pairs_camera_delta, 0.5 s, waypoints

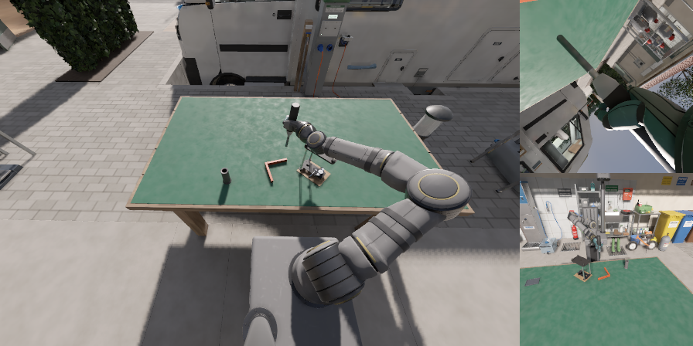R 140 -239 736, 24 -72 65, -97 -11 23, 0, tips 29 51 88, 16 28 62, 5 29 62. Base. Head 1 55. Camera 798, 0 -57 -82

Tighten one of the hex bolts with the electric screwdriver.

position x=+91 y=-26 z=-10 rotation rx=-0.8 ry=+3.1 rz=+2.3 thumb thumb_x=-2 thumb_y=+13 thumb_z=-8 index index_x=+1 index_y=+10 index_z=-19 middle middle_x=+0 middle_y=+7 middle_z=-22 | base forward=+0 left=+0 turn_left=+0.0 | head pan=-0.6 tilt=+0.3
